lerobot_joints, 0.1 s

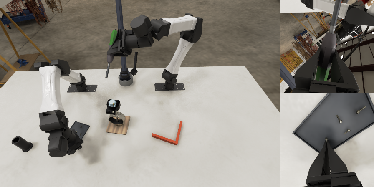R joints 12 38 78 64 90 -29, 446 -237 16, 0 0 -100, -66 75 0, 2. L joints 54 -27 108 33 39 -67, 164 -22 336, -28 -92 -26, 58 -38 73, 30. Camera 752 130 717, -66 -3 -75, 0 100 -3
{"right_j1.pos": 12.4, "right_j2.pos": 37.8, "right_j3.pos": 78.3, "right_j4.pos": 63.7, "right_j5.pos": 90.1, "right_j6.pos": -29.1, "right_grip.pos": 2, "left_j1.pos": 53.9, "left_j2.pos": -27.0, "left_j3.pos": 108.1, "left_j4.pos": 32.7, "left_j5.pos": 39.3, "left_j6.pos": -67.4, "left_grip.pos": 40}

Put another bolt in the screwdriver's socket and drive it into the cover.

{"right_j1.pos": 12.4, "right_j2.pos": 37.8, "right_j3.pos": 78.3, "right_j4.pos": 63.7, "right_j5.pos": 90.1, "right_j6.pos": -29.1, "right_grip.pos": 0, "left_j1.pos": 53.9, "left_j2.pos": -27.0, "left_j3.pos": 108.1, "left_j4.pos": 32.7, "left_j5.pos": 39.3, "left_j6.pos": -67.4, "left_grip.pos": 27}
